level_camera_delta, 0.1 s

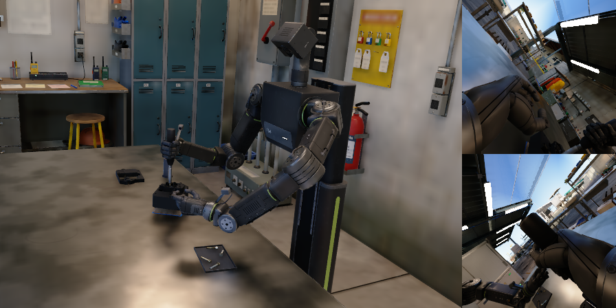R -161 450 1567, 65 -7 -76, -76 -16 -63, 0, tips 31 54 86, 16 29 61, 5 27 61, -7 23 58, -18 23 58. L -129 542 1385, -49 -20 85, 87 -2 50, 8, tips 14 -24 90, 15 -55 92, 5 -36 62, -8 -34 55, -18 -33 50. Base. Camera 699, 2 28 96, 100 -6 0

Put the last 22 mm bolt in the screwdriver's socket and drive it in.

R500501500500500500500t497509494i502509481m500511486r498513483l499511479 L500500500500500500500t500500500i500500500m500500500r500500500l500500500 B500500500
